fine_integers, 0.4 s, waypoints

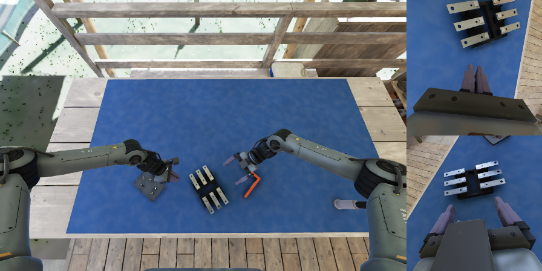R 343 -141 108, -38 64 -67, 86 50 -1, 94. L 316 135 90, -23 -43 -87, -97 1 25, 8. Base. Head 0 68. Camera 217 0 904, 37 0 -93, 0 -100 0
34332,-14052,10770,-11804,-20432,-5194,9388,31631,13483,9047,19124,-18227,1909,798,0,0,0,-2,11873

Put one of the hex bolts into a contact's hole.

34282,-14028,10739,-11803,-20431,-5195,9388,32432,5868,10167,14424,-17528,4231,518,71,-1,0,-126,11866
